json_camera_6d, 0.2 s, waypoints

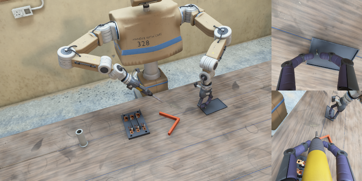R 69 11 1383, 75 48 46, 46 13 -88, 26, tips 0 -22 146, 0 21 146. L 418 96 1449, 12 78 61, 77 -46 44, 14, tips 0 15 130, 0 -15 131. Base. Camera 1025, -12 -78 -61
{"right": {"position": [0.069, 0.011, 1.383], "rotation": [0.481, -0.869, 0.117, 0.457, 0.135, -0.879], "gripper": 0.026, "thumb": [0.000, -0.022, 0.146], "index": [0.000, 0.021, 0.146]}, "left": {"position": [0.418, 0.096, 1.449], "rotation": [-0.623, -0.420, 0.660, 0.773, -0.462, 0.435], "gripper": 0.014, "thumb": [0.000, 0.015, 0.130], "index": [0.000, -0.015, 0.131]}, "base": [0.000, 0.000, 0.000]}

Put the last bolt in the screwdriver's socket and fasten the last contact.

{"right": {"position": [0.092, 0.015, 1.424], "rotation": [0.443, -0.876, -0.189, 0.217, 0.309, -0.926], "gripper": 0.012, "thumb": [0.000, 0.001, 0.137], "index": [0.000, -0.011, 0.130]}, "left": {"position": [0.419, 0.096, 1.449], "rotation": [-0.621, -0.418, 0.663, 0.774, -0.460, 0.435], "gripper": 0.013, "thumb": [0.000, 0.016, 0.130], "index": [0.000, -0.015, 0.131]}, "base": [0.000, 0.001, 0.000]}
